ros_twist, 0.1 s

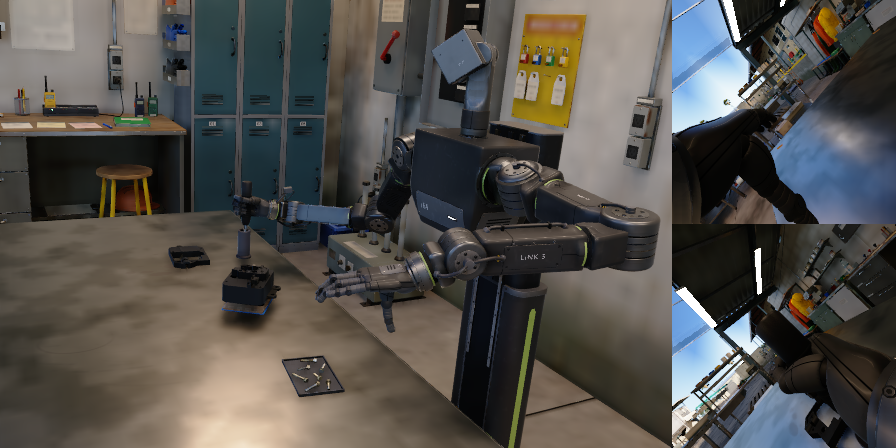R 431 -616 183, 86 50 9, 49 -86 14, 0, tips 29 51 86, 17 31 64, 5 32 64, -8 28 62, -18 27 61. L 542 370 258, 39 -16 -90, -84 34 -43, 81, tips 12 28 93, 18 -106 93, 3 -106 95, -10 -106 92, -25 -102 73. Base. Camera 1023 1228 699, -44 -86 -28, -90 44 6

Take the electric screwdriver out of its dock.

right_twist: {linear: {x: -0.003, y: 0.000, z: 0.120}, angular: {x: 0.00, y: 0.00, z: 0.00}}
right_gripper: {position: 0.000}
right_thumb: {thumb_x: -0.007, thumb_y: 0.011, thumb_z: -0.007}
right_index: {index_x: 0.000, index_y: 0.000, index_z: 0.000}
right_middle: {middle_x: 0.000, middle_y: 0.000, middle_z: 0.000}
right_ring: {ring_x: 0.000, ring_y: 0.000, ring_z: 0.000}
right_little: {little_x: 0.000, little_y: 0.000, little_z: 0.000}
left_twist: {linear: {x: 0.000, y: 0.000, z: 0.000}, angular: {x: 0.00, y: 0.00, z: 0.00}}
left_gripper: {position: 0.081}
left_thumb: {thumb_x: 0.000, thumb_y: 0.000, thumb_z: 0.000}
left_index: {index_x: 0.000, index_y: 0.000, index_z: 0.000}
left_middle: {middle_x: 0.000, middle_y: 0.000, middle_z: 0.000}
left_ring: {ring_x: 0.000, ring_y: 0.000, ring_z: 0.000}
left_little: {little_x: 0.000, little_y: 0.000, little_z: 0.000}
cmd_vel: {linear: {x: 0.000, y: 0.000}, angular: {z: 0.00}}
